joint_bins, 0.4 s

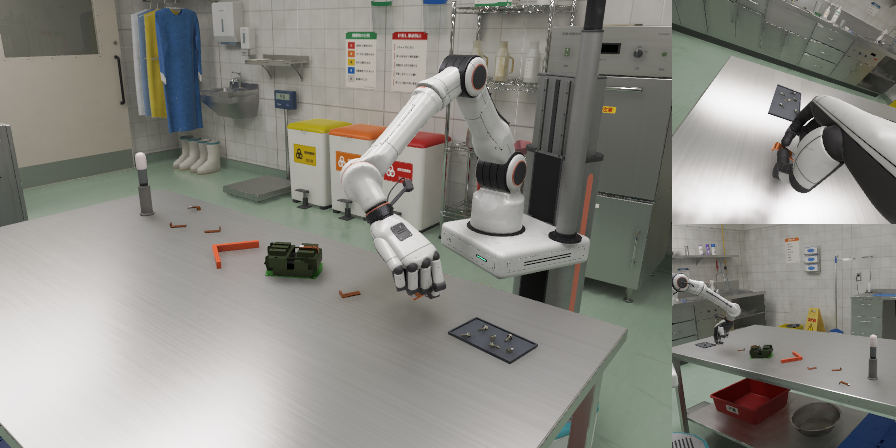R joints -20 32 92 20 79 -118, 507 322 35, -23 -4 -97, -14 99 0, 0, tips 25 52 155, 26 81 157, 10 64 89, -14 61 79, -31 59 72. Torso joints 380. Base. Camera 1128 1302 598, -37 -87 -33, -92 39 -1

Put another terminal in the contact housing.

130 125 127 125 133 129 0 128 127 128 128 130 129 128 127 131 128 127 131 128 127 130 128 128 128 128
